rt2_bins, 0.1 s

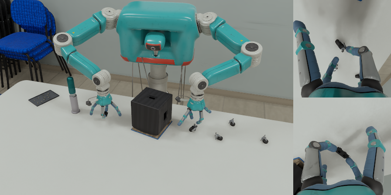R 433 -209 796, 1 0 -100, -99 -11 -1, 34, tips 0 -25 112, 75 0 122, 0 23 111, -75 0 121. L 441 250 828, 0 0 -100, -74 -67 0, 30, tips 0 22 123, 95 0 110, 0 -21 123, -95 0 110. Base. Camera 1586 237 1693, -82 -16 -55, -19 98 -1

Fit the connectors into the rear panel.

0 129 137 142 128 128 150 216 128 128 128 128 128 128 128 128 128 128 128 128 128 128 128 128 128 128 194 128 128 128 128 128 128 128 128 128 128 128 128 128 128 128
